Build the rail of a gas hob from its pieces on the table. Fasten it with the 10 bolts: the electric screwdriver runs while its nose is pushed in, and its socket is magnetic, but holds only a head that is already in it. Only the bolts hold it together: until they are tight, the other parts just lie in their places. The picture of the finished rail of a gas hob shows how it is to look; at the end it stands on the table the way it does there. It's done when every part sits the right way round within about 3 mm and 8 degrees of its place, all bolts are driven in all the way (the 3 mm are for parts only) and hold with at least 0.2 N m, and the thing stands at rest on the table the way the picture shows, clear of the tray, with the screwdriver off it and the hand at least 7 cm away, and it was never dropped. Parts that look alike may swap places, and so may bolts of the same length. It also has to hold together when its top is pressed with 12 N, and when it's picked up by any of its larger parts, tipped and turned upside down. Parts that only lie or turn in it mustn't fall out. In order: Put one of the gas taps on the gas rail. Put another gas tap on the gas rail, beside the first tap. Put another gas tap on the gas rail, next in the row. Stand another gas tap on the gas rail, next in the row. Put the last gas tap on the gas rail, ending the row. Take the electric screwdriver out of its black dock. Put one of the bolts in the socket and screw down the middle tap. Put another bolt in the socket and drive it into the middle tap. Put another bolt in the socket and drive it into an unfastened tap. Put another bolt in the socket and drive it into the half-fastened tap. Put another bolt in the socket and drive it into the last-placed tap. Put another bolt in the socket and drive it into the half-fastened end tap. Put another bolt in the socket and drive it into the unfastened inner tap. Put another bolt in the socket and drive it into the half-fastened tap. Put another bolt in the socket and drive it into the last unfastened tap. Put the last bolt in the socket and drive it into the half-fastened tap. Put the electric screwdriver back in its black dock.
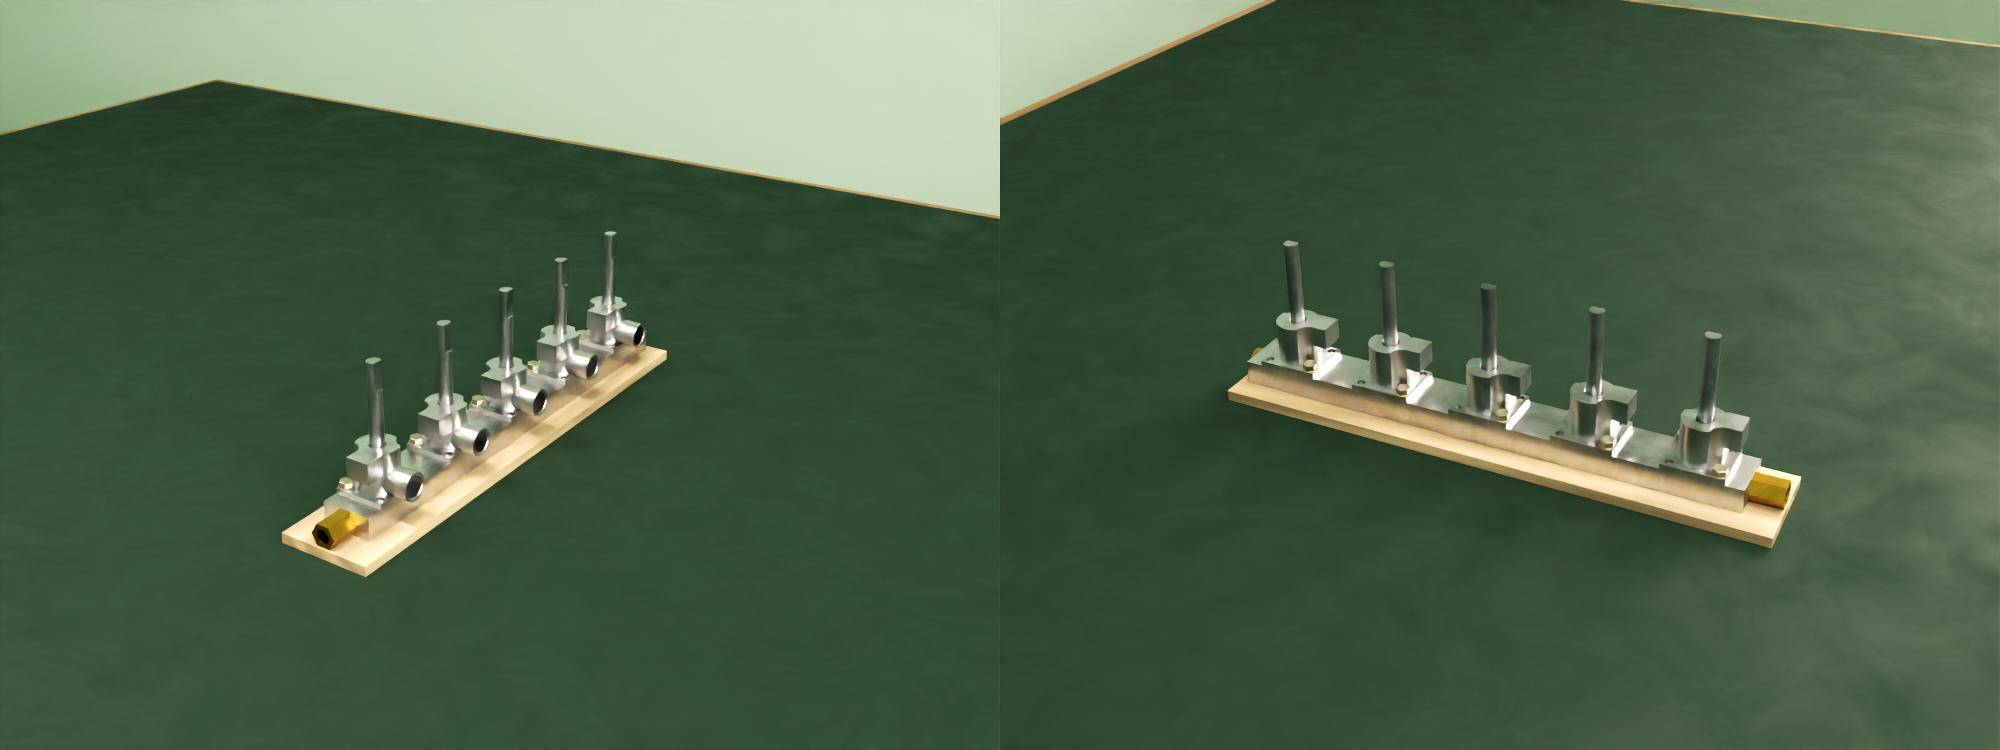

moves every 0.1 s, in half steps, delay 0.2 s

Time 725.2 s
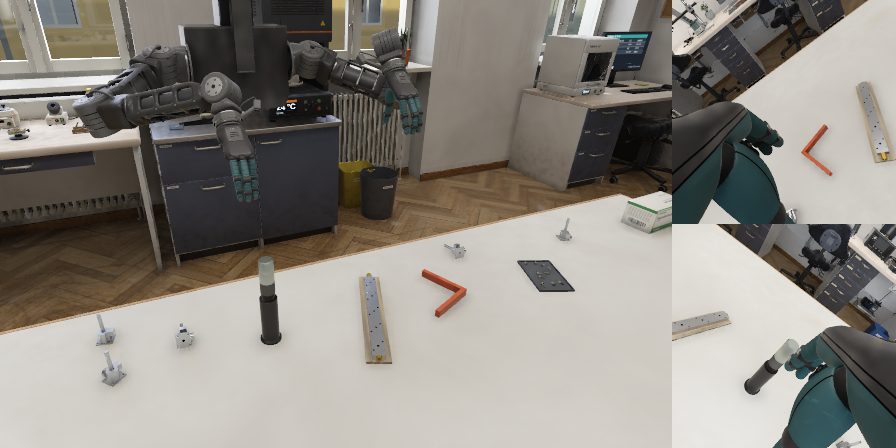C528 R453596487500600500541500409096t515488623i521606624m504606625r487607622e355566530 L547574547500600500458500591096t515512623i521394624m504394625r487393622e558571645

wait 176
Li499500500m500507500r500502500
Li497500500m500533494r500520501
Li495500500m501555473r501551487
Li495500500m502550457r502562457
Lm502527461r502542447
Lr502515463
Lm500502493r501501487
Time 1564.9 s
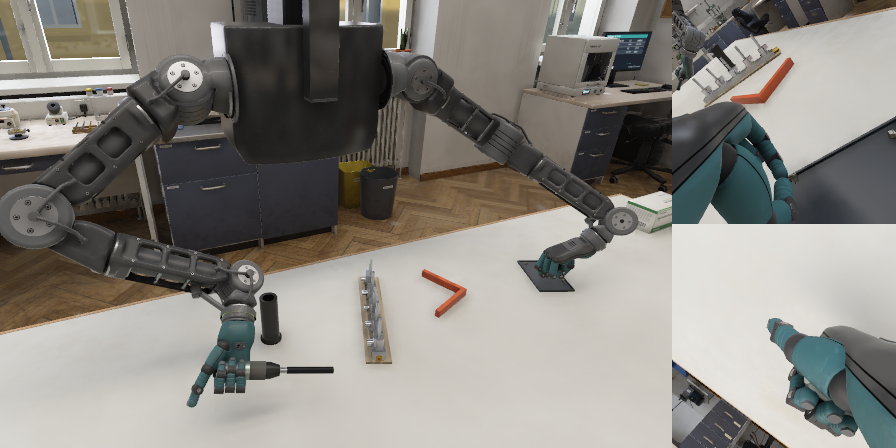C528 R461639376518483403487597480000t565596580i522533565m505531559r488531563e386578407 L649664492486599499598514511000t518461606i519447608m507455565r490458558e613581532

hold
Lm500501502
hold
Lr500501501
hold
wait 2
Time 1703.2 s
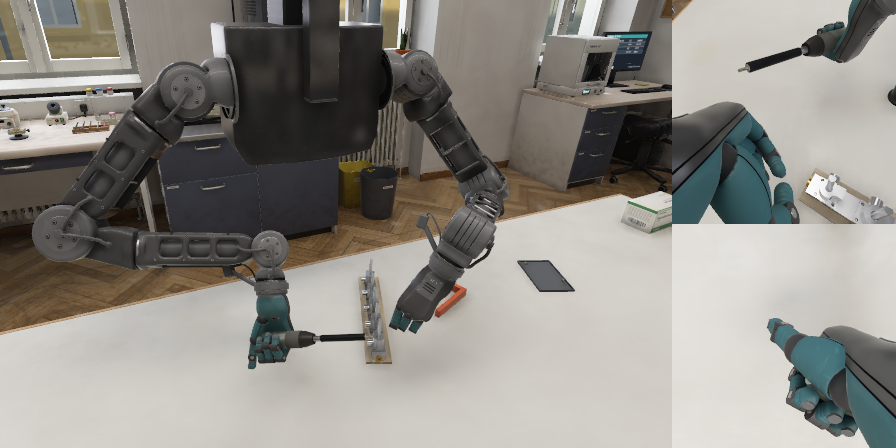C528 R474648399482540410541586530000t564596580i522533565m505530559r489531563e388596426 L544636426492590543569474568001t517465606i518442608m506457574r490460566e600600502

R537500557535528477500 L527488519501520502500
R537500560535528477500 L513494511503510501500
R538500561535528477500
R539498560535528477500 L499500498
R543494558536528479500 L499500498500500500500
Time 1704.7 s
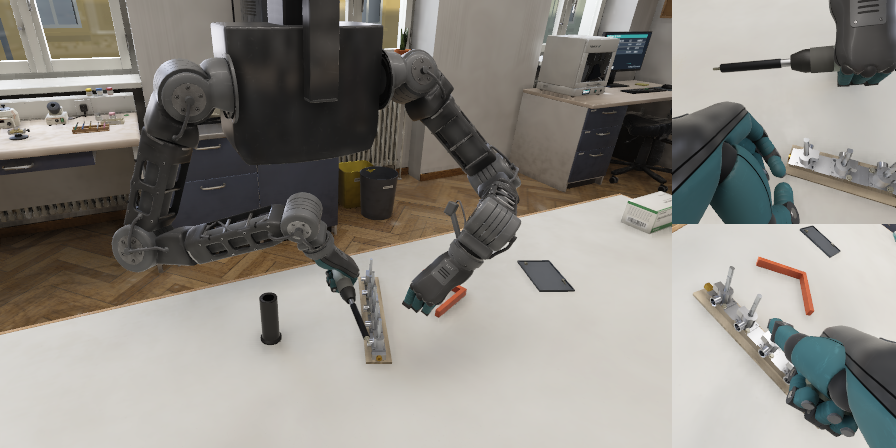C528 R507639448485598512596512524000t564596580i522533565m505530559r489531563e408615451 L549634430496589545578475558001t517465606i518442608m506457574r490460566e604596503

R533456534541526488500
R534454531542524489500e526508549
R534452527542522489500
R534450522542522489500
R528450516542522489500
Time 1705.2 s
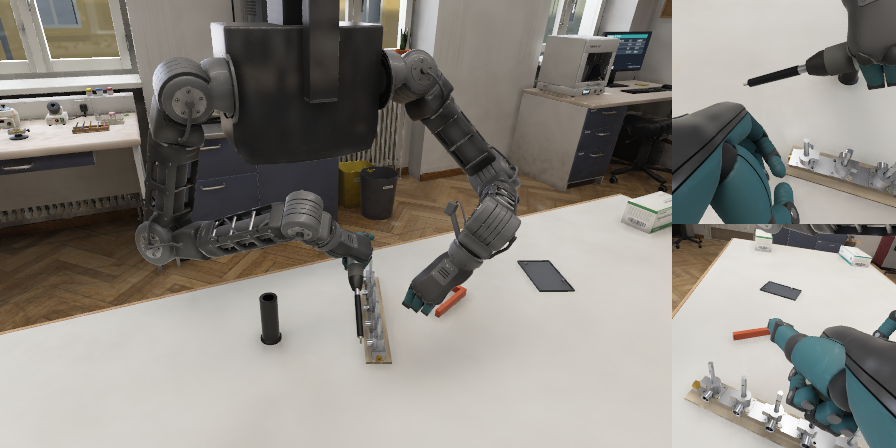C528 R516628457500588548600498505000t564596580i522533565m505530559r489531563e414617463 L549634430496589545578475558001t517465606i518442608m506457574r490460566e604596503

R524448514542522489500e503500512
R525446511542520489500e489500485
R522444506543520491500e494500494
R519446501543518491500e500498512
R517452497545518490500e493496508
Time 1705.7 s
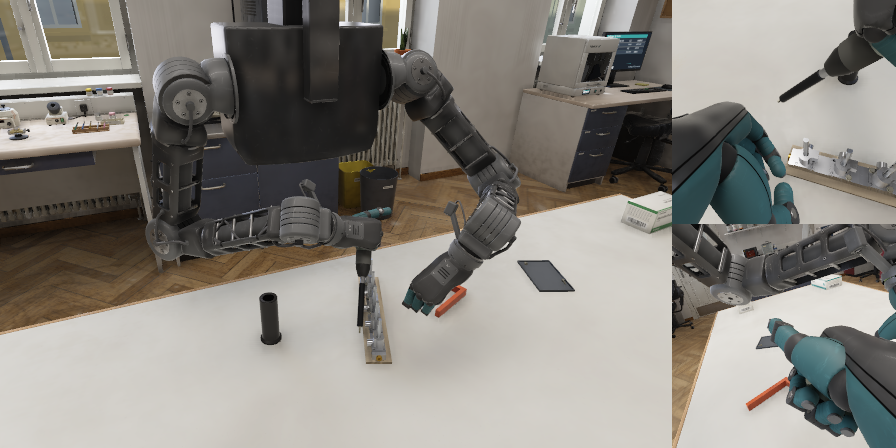C528 R524611462521557579598491480000t564596580i522533565m505530559r489531563e416617467 L549634430496589545578475558001t517465606i518442608m506457574r490460566e604597503

R512456489545518490500
R505460481545516490500e488496511
R504464479544514488500e482496506
R503474477542514489500
R506492483534512492500
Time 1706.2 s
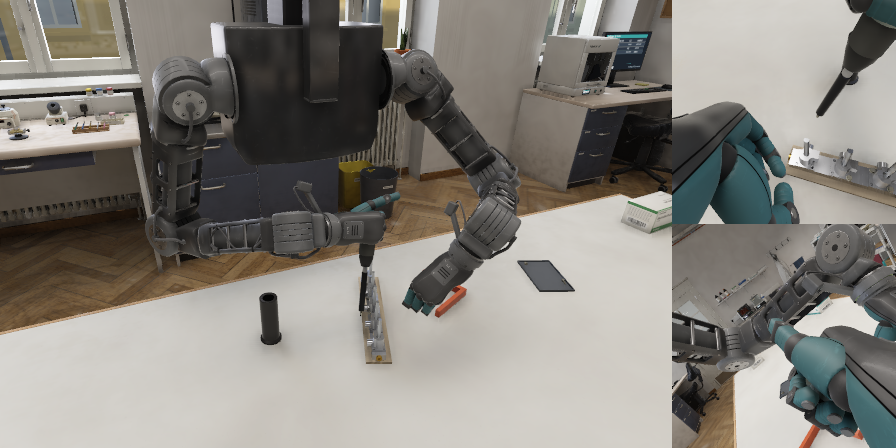C528 R527599459536522591593494464000t564596580i522533565m505530559r489531563e413616470 L549634430496589545578475558001t517465606i518442608m506457574r490460566e604596503

R511512491525508495500e497498511
R514530496514504496500e490500487
R512542497
R509536499
R504522502
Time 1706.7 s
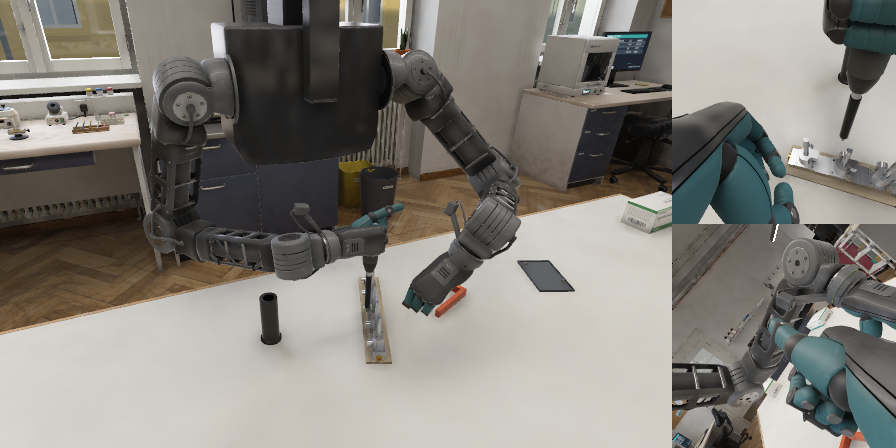C528 R530604456543501590590497457000t564596580i522533565m505530559r489531563e412616472 L549634430496589545578475558001t517465606i518442608m506457574r490460566e604597503

R501510502497500502500
hold
hold
hold
hold
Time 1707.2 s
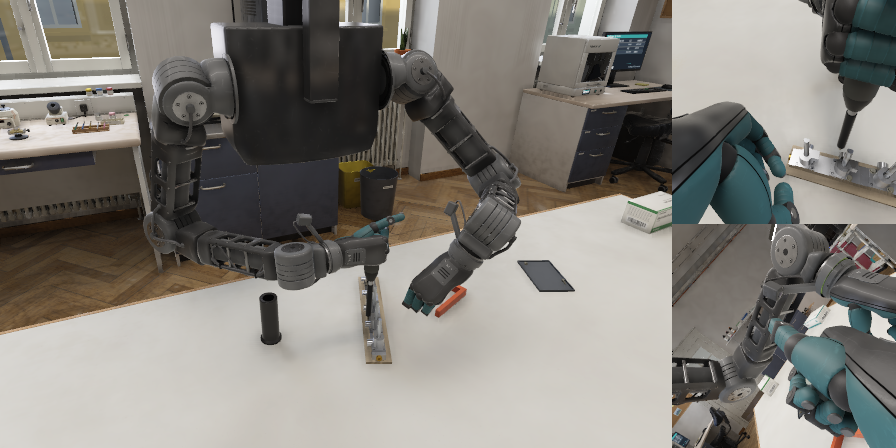C528 R531606457543502590590497457000t564596580i522533565m505530559r489531563e413616472 L549634430496589545578475558001t517465606i518442608m506457574r490460566e604597503

hold
hold
hold
hold
hold
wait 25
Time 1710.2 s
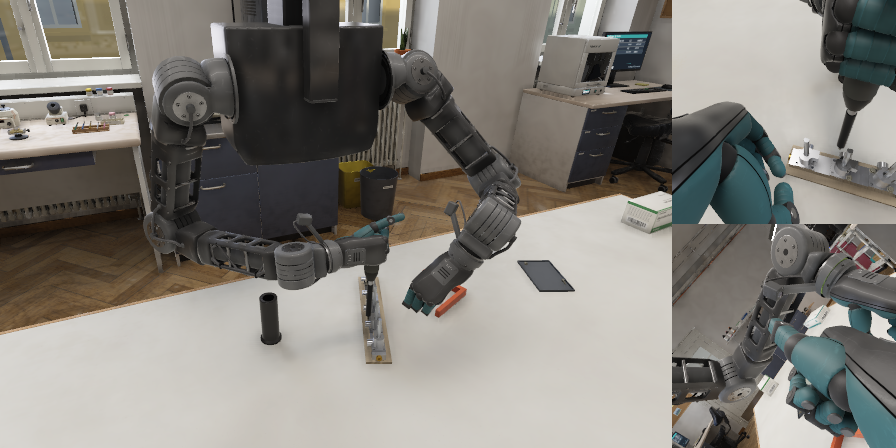C528 R531606457543502590590497457000t564596580i522533565m505530559r489531563e413616472 L549634430496589545578475558001t517465606i518442608m506457574r490460566e604597503

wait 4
R503502501497500502500
R507506500
R509508499496500500500
R511510498494500501500
R507510500
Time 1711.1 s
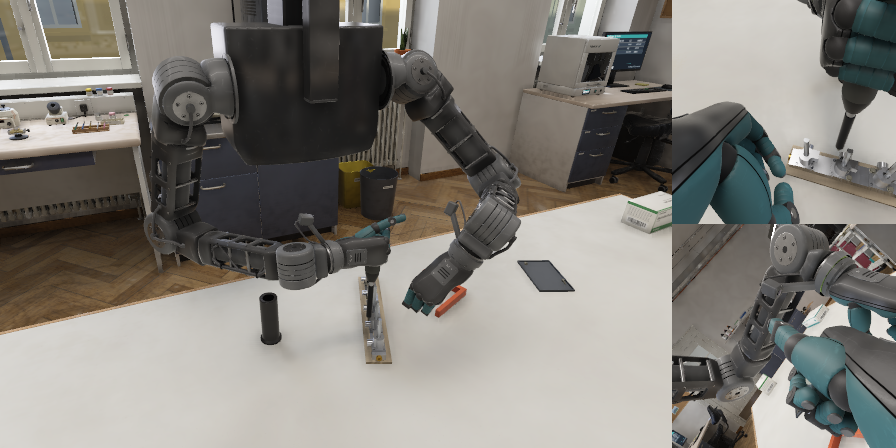C528 R532608457543504590590497457000t564596580i522533565m505530559r489531563e413616471 L549634430496589545578475558001t517465606i518442608m506457574r490460566e604597503

R504512502497502502500
R502512503
R502512503497500502500
R504510502
R503510501
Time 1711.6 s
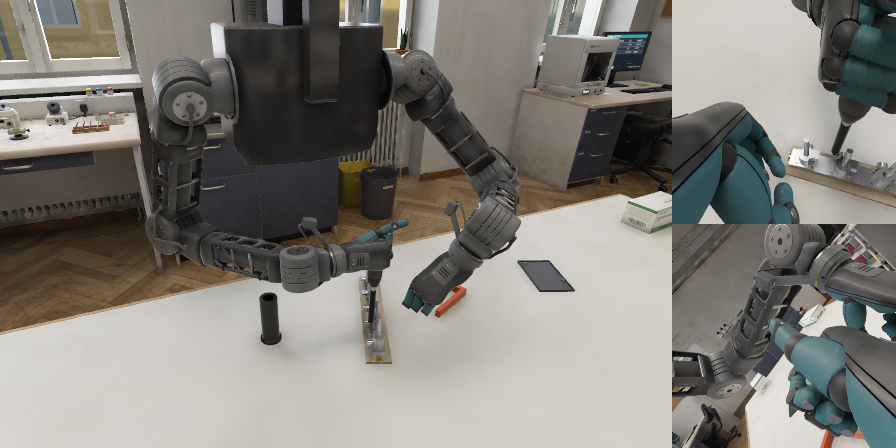C528 R533611457543506590590497457000t564596580i522533565m505530559r489531563e414616471 L549634430496589545578475558001t517465606i518442608m506457574r490460566e604597503

R501508502
R502506503
R503506505
R504506502
R503506501
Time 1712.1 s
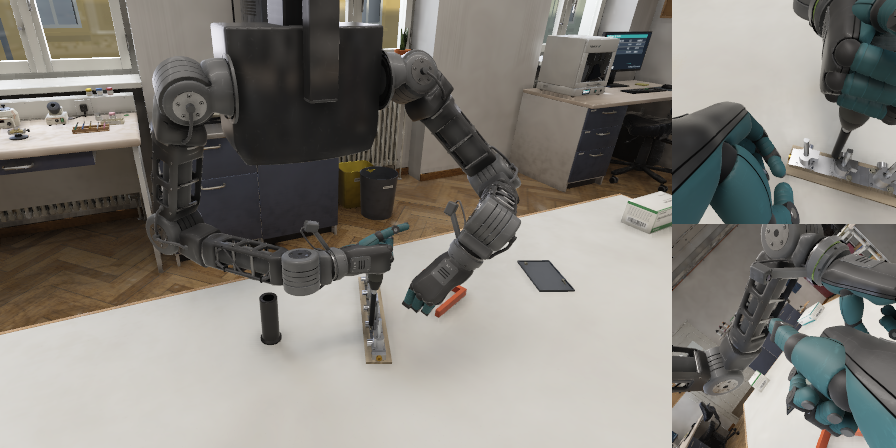C528 R534613458543507590590497457000t564596580i522533565m505530559r489531563e414616472 L549634430496589545578475558001t517465606i518442608m506457574r490460566e604597503

R502504499
R500504500
R500504500
hold
hold
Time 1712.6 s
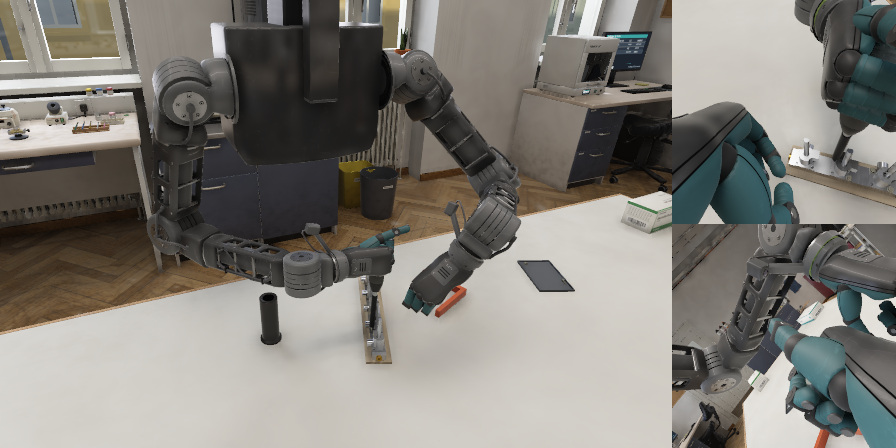C528 R534615458543507590590497457000t564596580i522533565m505530559r489531563e414616472 L549634430496589545578475558001t517465606i518442608m506457574r490460566e604597503

R499500498
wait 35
R497500495502500499500
R495502491503500498500
R495504491503500498500
R494504494
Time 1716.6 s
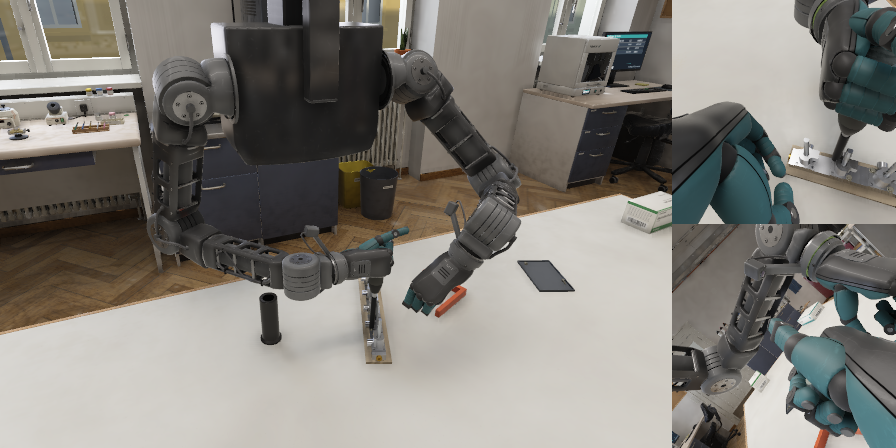C528 R533615457543505590590497457000t564596580i522533565m505530559r489531563e414616472 L549634430496589545578475558001t517465606i518442608m506457574r490460566e604597503

R497506495499500498500
R498508497
R500510500
R498512501
hold
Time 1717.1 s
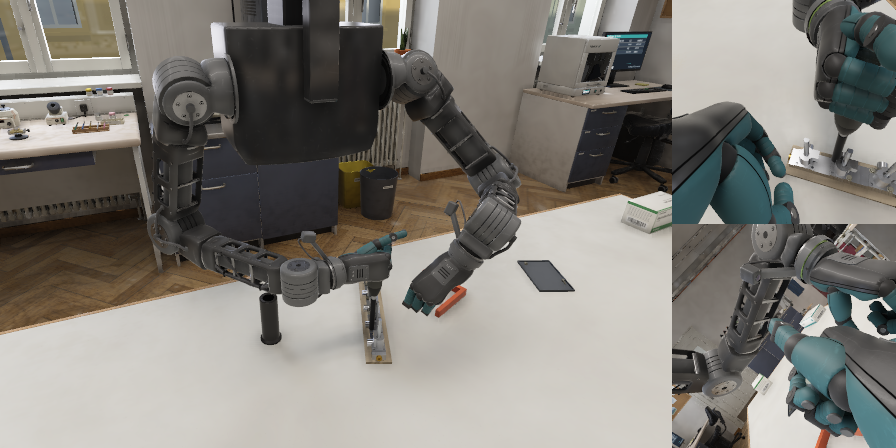C528 R533616456543503590590496457000t564596580i522533565m505530559r489530563e414616472 L549634430496589545578475558001t517465606i518442608m506457574r490460566e604597503

R498510501
hold
hold
hold
R499508498
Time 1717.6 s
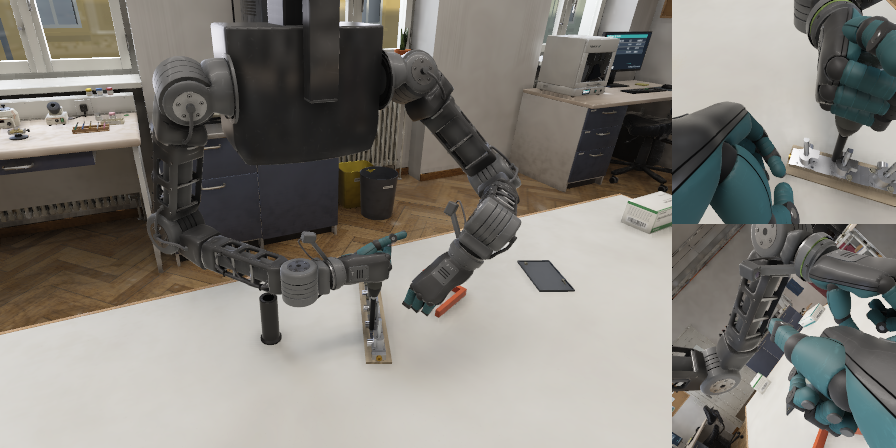C528 R533616457543504590590496457000t564596580i522533565m505530559r489530563e414616472 L549634430496589545578475558001t517465606i518442608m506457574r490460566e604597503

hold
hold
hold
hold
hold
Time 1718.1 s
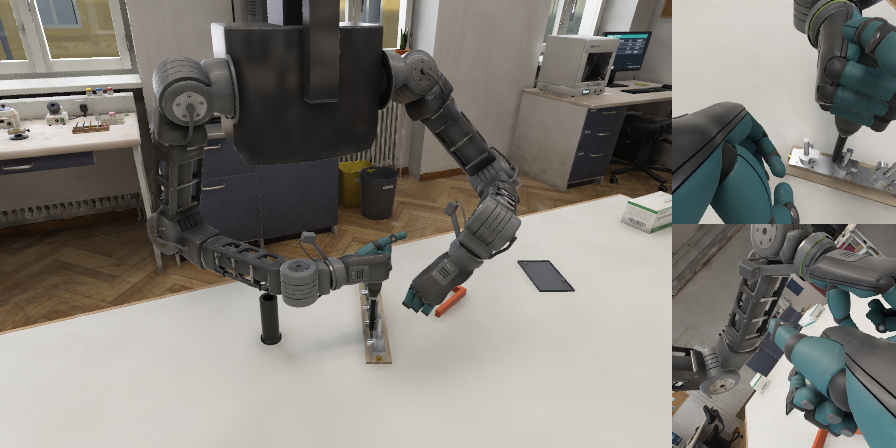C528 R533617457543504590590496457000t564596580i522533565m505530559r489530563e414616472 L549634430496589545578475558001t517465606i518442608m506457574r490460566e604597503

hold
hold
R499508498
hold
R499508498
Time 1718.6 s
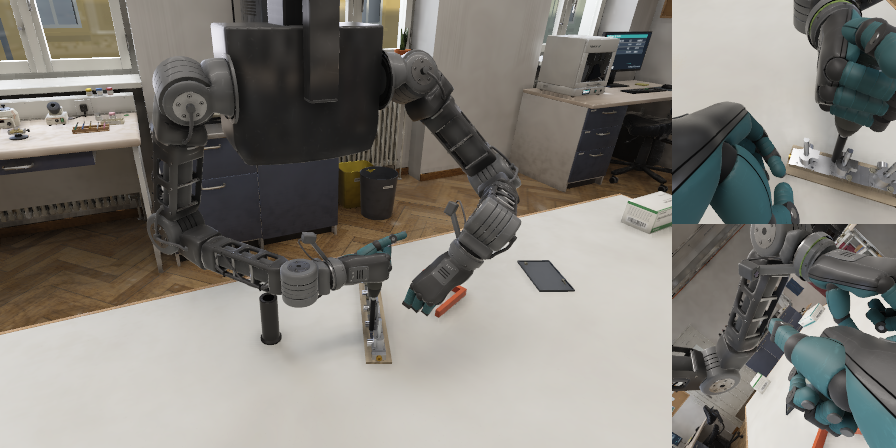C528 R533617457543504590590496457000t564596580i522533565m505530559r489530563e414616472 L549634430496589545578475558001t517465606i518442608m506457574r490460566e604597503

hold
R497508499
hold
hold
hold
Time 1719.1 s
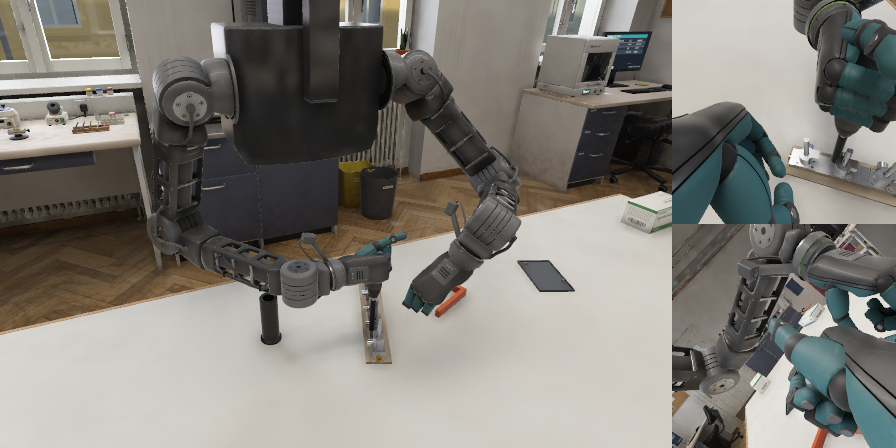C528 R533617457543504590590496457000t564596580i522533565m505530559r489530563e414616472 L549634430496589545578475558001t517465606i518442608m506457574r490460566e604597503

R497508499
hold
R499508498
hold
hold
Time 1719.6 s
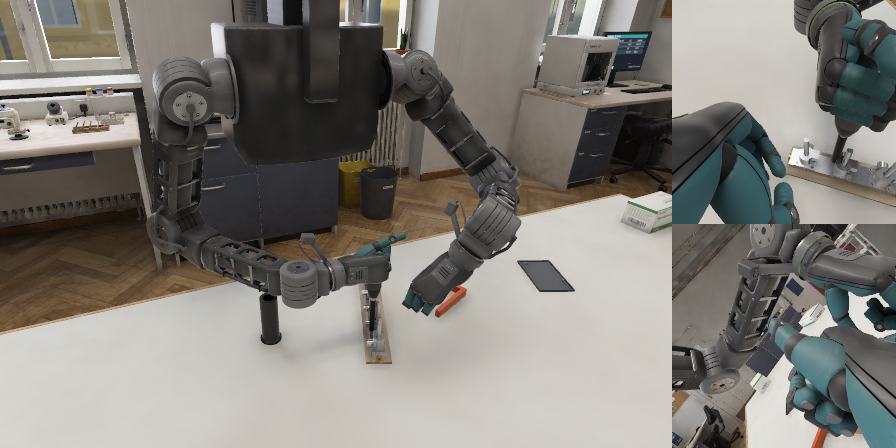C528 R533617457543504590590496457000t564596580i522533565m505530559r489530563e414616472 L549634430496589545578475558001t517465606i518442608m506457574r490460566e604597503

R500508500
hold
R499508498m500504498
Rr500503494
hold
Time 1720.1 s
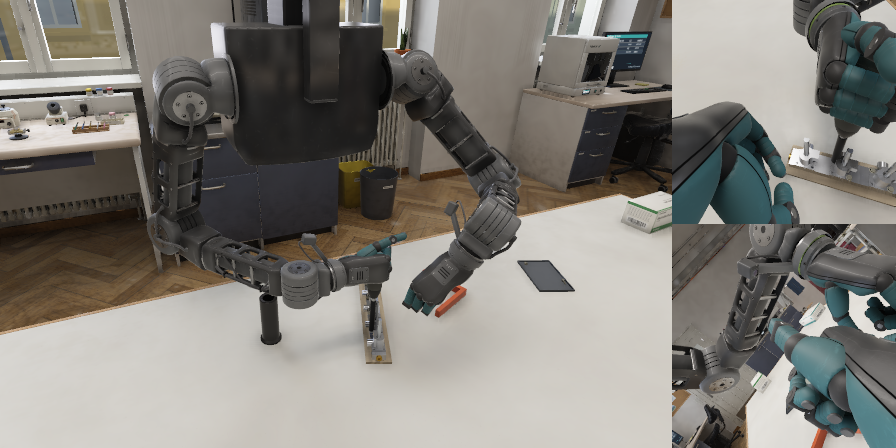C528 R533617457543504590590496457000t564596580i522533565m505530559r489530563e414616472 L549634430496589545578475558001t517465606i518442608m506457574r490460566e604597503

hold
hold
Rr499503494
hold
hold
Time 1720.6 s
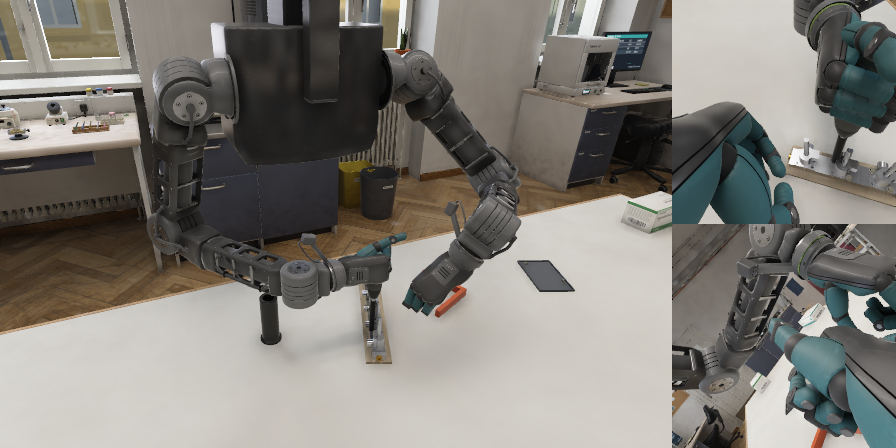C528 R533617457543504590590496457000t564596580i522533565m505530559r489530563e414616472 L549634430496589545578475558001t517465606i518442608m506457574r490460566e604597503

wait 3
R497504499
R497500499503498501500
R497498499
R499494498500496500500
R498494501500496500500 L500500500
R499492498500496500500
R499492498
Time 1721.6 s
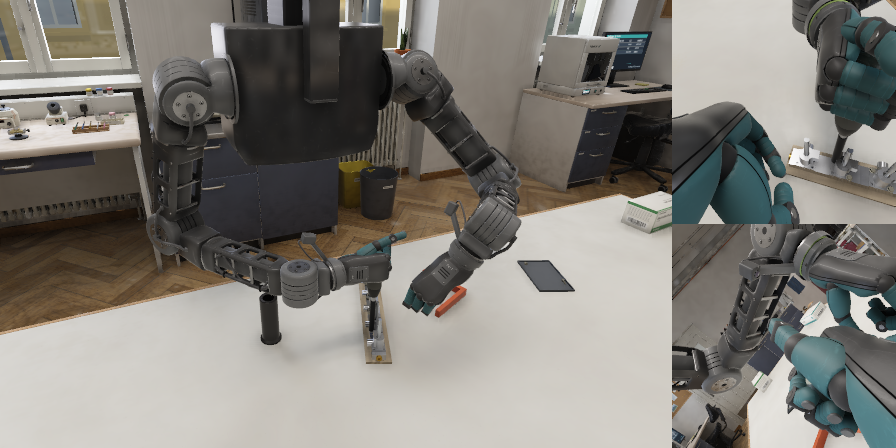C528 R532616457541503591591496459000t564596580i522533565m505530559r489530563e414617471 L549634430496589545578475558001t517465606i518442608m506457574r490460566e604597503

R500494500498498501500
hold
hold
hold
hold
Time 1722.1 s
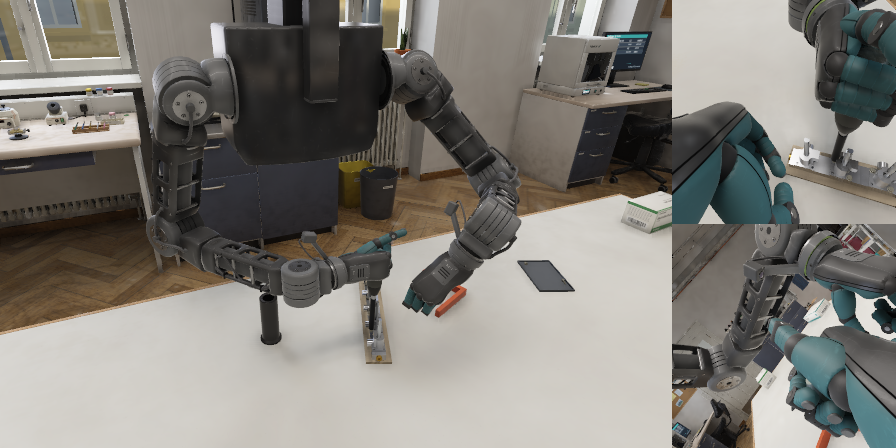C528 R532615457540503592592496460000t564596580i522533565m505530559r489530563e415617470 L549634430496589545578475558001t517465606i518442608m506457574r490460566e604597503

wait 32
R500496500 L506502503
R500490500 L518506508499498503500
R498478501500502500500 L539510519499496505500
R496462500500504500500 L559516535500494507500
R491448501498504501500 L577520546499490510500
R485436497498504501500 L585522548497488511500
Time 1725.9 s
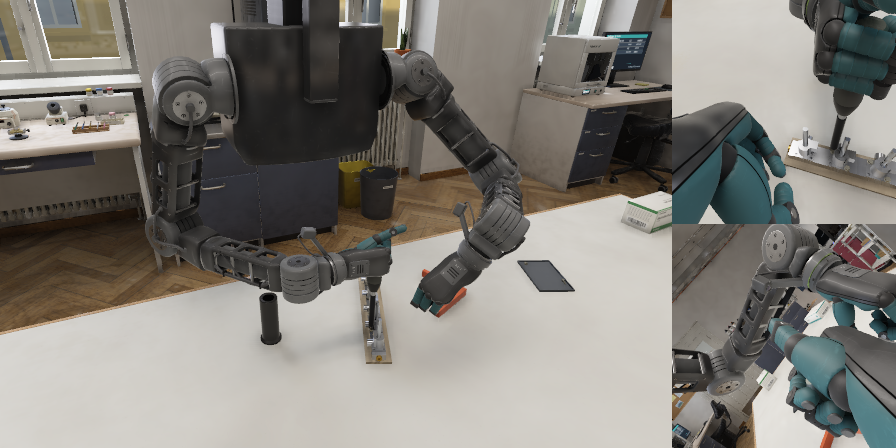C528 R532610457541503591591496459000t564596580i522533565m505530559r489530563e414617470 L557636434492589544577478560001t517465606i518442608m506457574r490460566e607594511

R481442495494504501500e485494502 L590524547494488510500
R484462493485506502500 L590528547493490508500
R490492490471508503500 L589526550495488507500
R495522484461508504500 L588522553494486506500
R498542480455508505500 L589520555493486504500
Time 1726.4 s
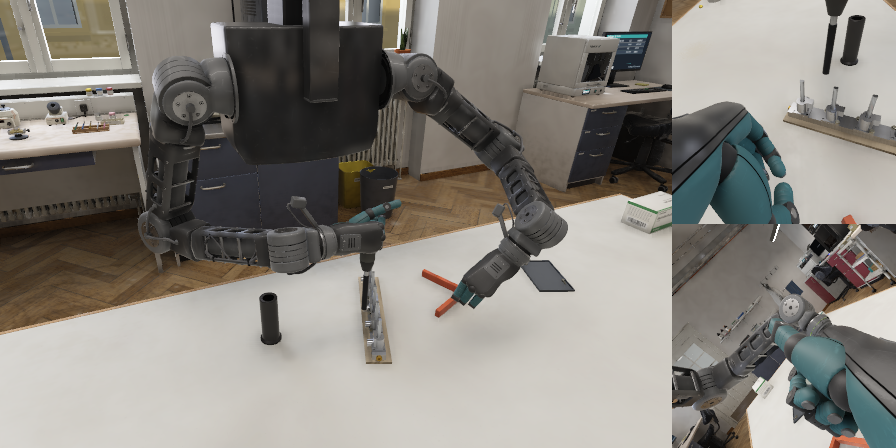C528 R528601455546517587589491455000t564596580i522533565m505530559r489530563e409615469 L582643449478590537570488570001t517465606i518442608m506457574r490460566e613582531

R499550478451508507500 L591522554492486502500
R494554473449508508500 L594522550491486501500
R489554469449506508500 L594522547491486501500
R488554468450504510500 L594522547490486499500
R485554467451502512500 L590522552491486496500
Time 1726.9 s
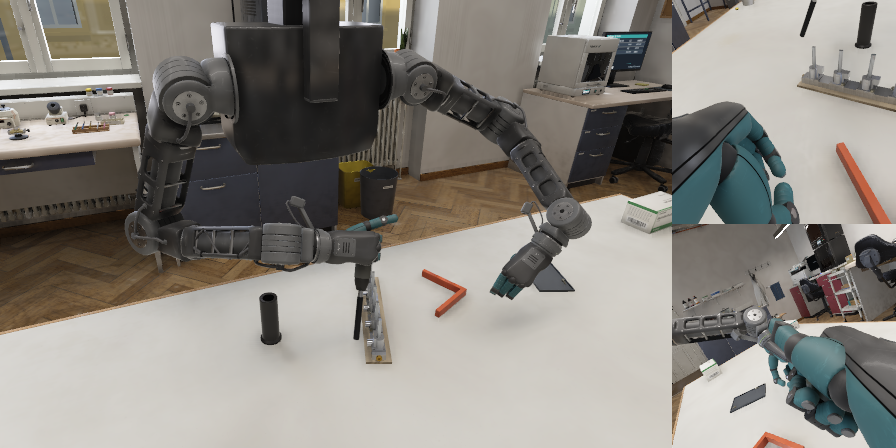C528 R527615448549552570587478455000t564596580i522533565m505530559r489530563e404614465 L604648461472592528562495579001t517465606i518442608m506457574r490460566e616568544

R485552467451502512500e483494491 L588524553492486493500
R483552466450500513500 L587526554491486492500
R482550464451498515500 L588524553490484490500
R475546461452496516500 L589522550491484489500
R470544460451494519500 L590522547493486488500
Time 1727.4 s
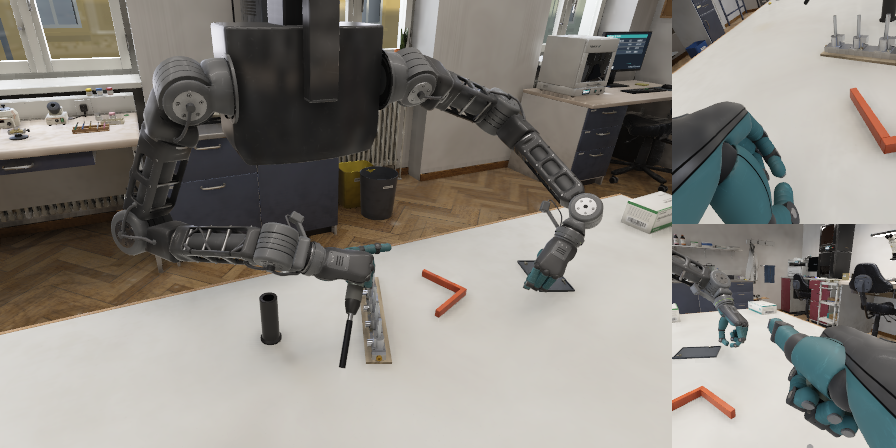C528 R522630437542582539590471467000t564596580i522533565m505530559r489530563e399612461 L629655474475596515550500587001t517465606i518442608m506457574r490460566e613566551

R467540459451494519500 L589522546492486486500
R466538457453492518500 L588522548492486482500
R463536457454492520500 L587522551493486481500e493512500
R463534457455490522500e484490493 L585524548493486481500
R463534459456490523500 L583522544495488480500
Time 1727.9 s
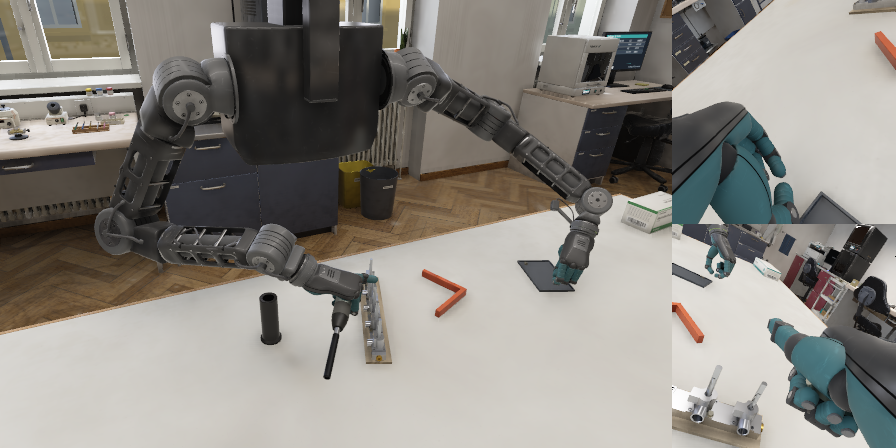C528 R513642425525597502596476485000t564596580i522533565m505530559r489530563e393608456 L653661487487599504538501592001t517465606i518442608m506457574r490460566e609571552

R461532460456488523500 L567520540496490481500
R459524461458486524500 L547512529497492488500
R458518460459486526500 L527506515499496491500
R459516457459486526500 L514502504
R459516457459486526500
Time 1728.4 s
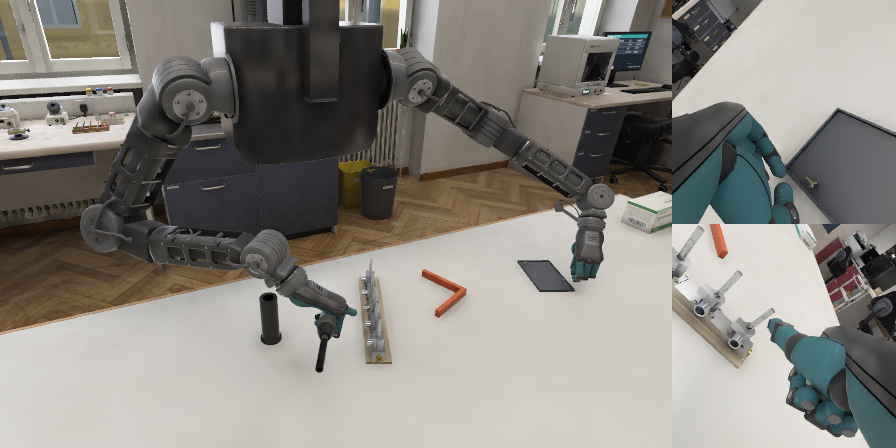C528 R500650411504593462600497504000t564596580i522533565m505530559r489530563e389605453 L670665496500600500530500595001t517465606i518442608m506457574r490460566e609575549

R456514456460484527500
R455510459461484529500
R456504463464484530500
R458502467465484532500
R459502466465484532500
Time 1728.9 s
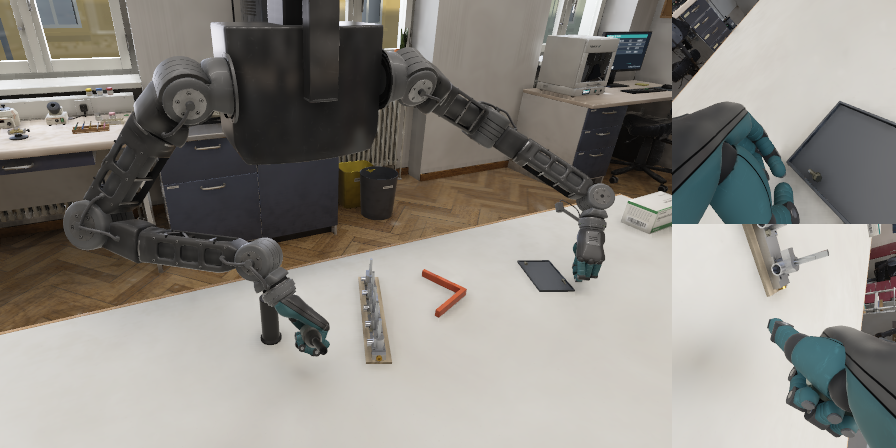C528 R489652400491575435596524515000t564596580i522533565m505530559r489530563e384601448 L670665496500600500530500595001t517465606i518442608m506457574r490460566e609575549

R459502466468482532500
R461500469469482534500
R461496469469482534500
R463494473471482533500
R463492473472482535500
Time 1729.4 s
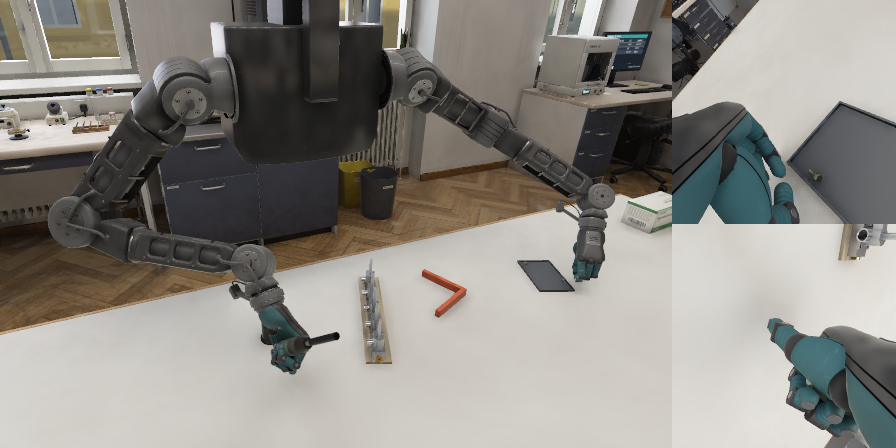C528 R477651389485545412578560517000t564596580i522533565m505530559r489530563e381597443 L670665496500600500530500595001t517465606i518442608m506457574r490460566e609575549

R466490473473482537500
R471488473473482537500
R474486476474482536500
R475486477475482537500
R476486479475482537500
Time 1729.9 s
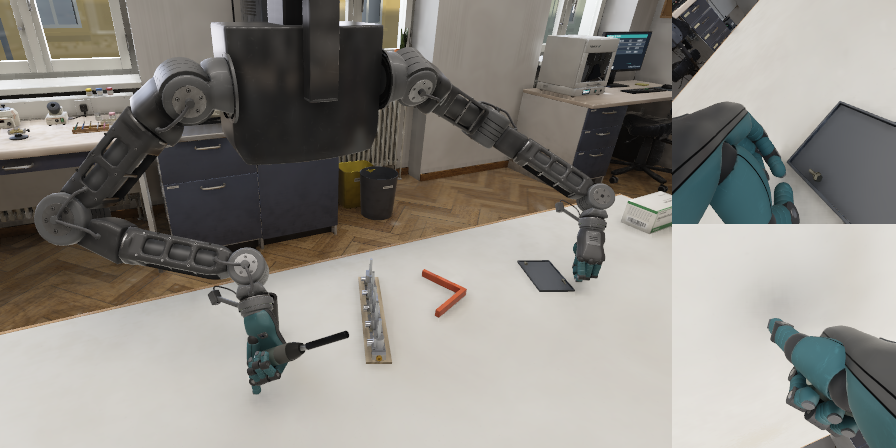C528 R469647382491516402550586509000t564596580i522533565m505530559r489530563e379594439 L670665496500600500530500595001t517465606i518442608m506457574r490460566e609575549

R477486481476484539500
R477484481476484539500
R481482483478484538500
R481484488479484540500
R484488488482484541500
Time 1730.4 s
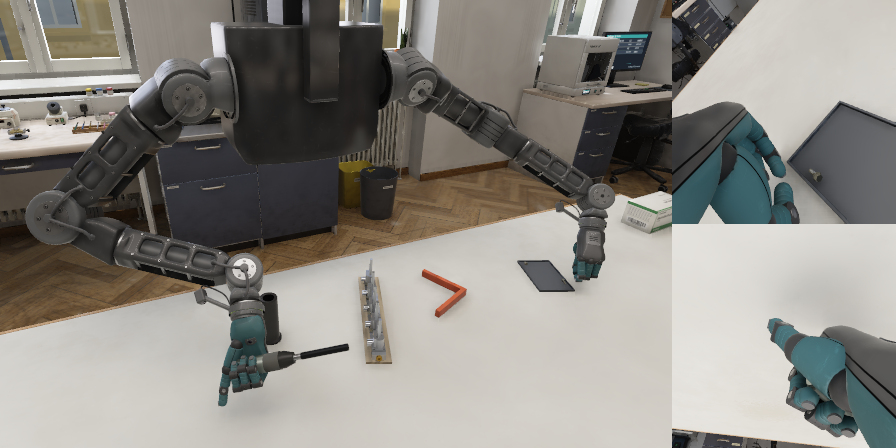C528 R464643377504495400518598496000t564596580i522533565m505530559r489530563e377591436 L670665496500600500530500595001t517465606i518442608m506457574r490460566e609575549

R486490492483484538500
R489490493484488532500
R493494495490492522500
R495496496495496512500
hold
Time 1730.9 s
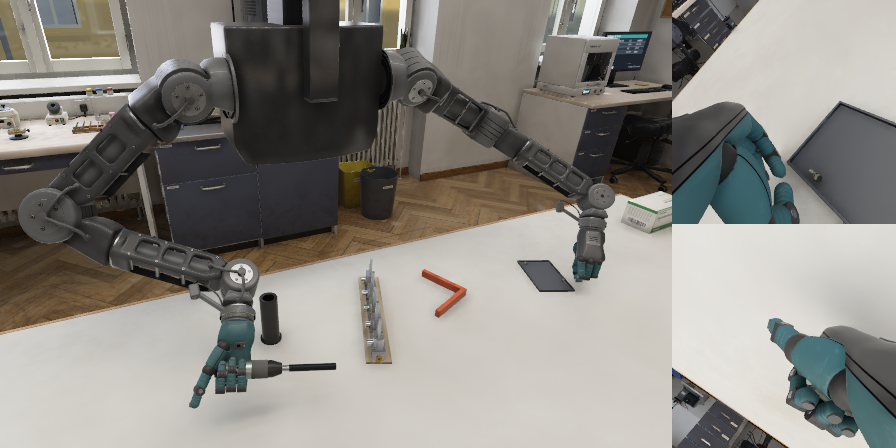C528 R461640375520483403487597480000t564596580i522533565m505530559r489530563e377590434 L670665496500600500530500595001t517465606i518442608m506457574r490460566e609575549

hold
R500500500502500499500
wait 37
L497500499498502501500t500510500i499490500
L492498498497508502500t499519503i497479502
L486496496495518503500t498518504i497480503
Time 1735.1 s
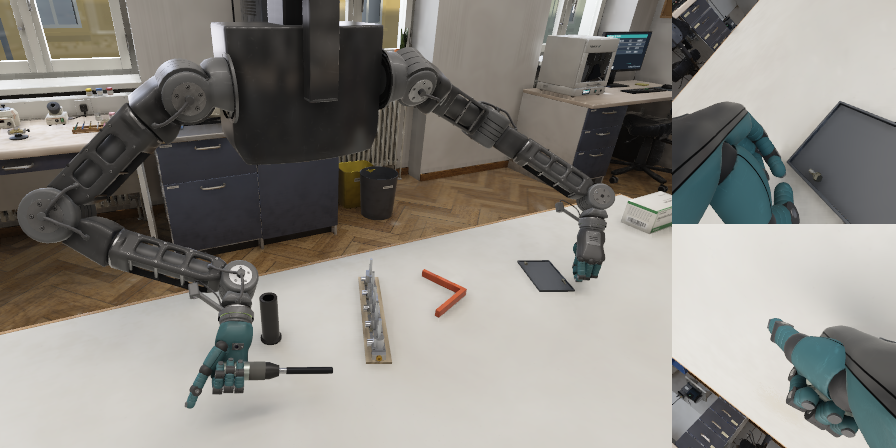C528 R461640375521483404485597480000t564596580i522533565m505530559r489530563e377589433 L669665496500600500532500595009t517470606i518436608m506457574r490460566e609575549

L484496496493528504500t498511502
L480498493492534507500t499506501
L477498492492536507500t500503500
L477496492490536506500
L479496491490536506500
